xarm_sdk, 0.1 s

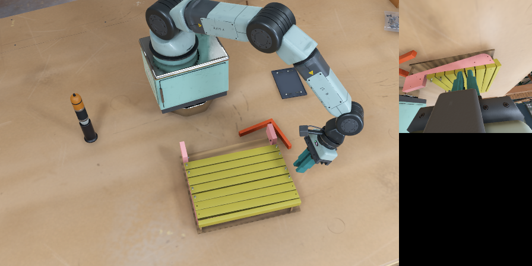R 485 204 96, -7 -50 -86, 99 -12 -1, 11. Camera 1105 -281 1219, -60 17 -78, 33 94 -5
arm.set_servo_cartesian([485.4, 203.9, 95.9, -179.6, 30.6, 83.2])
arm.set_gripper_position(102)

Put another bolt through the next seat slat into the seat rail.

arm.set_servo_cartesian([461.1, 238.8, 98.7, -177.7, 21.8, 83.5])
